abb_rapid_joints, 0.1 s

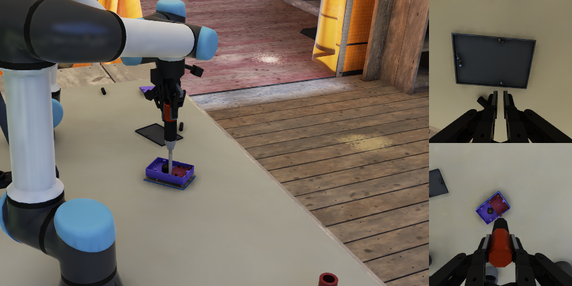R joints 35 3 102 105 90 29, 391 -21 246, 0 0 -100, 11 -99 0, 32. L joints -7 9 127 137 90 18, 511 338 56, 0 0 -100, -42 91 0, 10. Camera -117 -1371 876, 39 80 -45, 91 -41 4
T_ROB_R: MoveAbsJ [35.4,2.8,102.2,105.2,90.1,29.1], vmax, fine, tool0;
T_ROB_R: g_MoveTo 32.5;
T_ROB_L: MoveAbsJ [-6.7,9.5,127.4,136.8,90.0,17.9], vmax, fine, tool0;
T_ROB_L: g_MoveTo 10.0;

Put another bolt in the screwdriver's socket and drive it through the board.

T_ROB_R: MoveAbsJ [35.4,2.9,102.3,105.4,90.1,29.1], vmax, fine, tool0;
T_ROB_R: g_MoveTo 22.7;
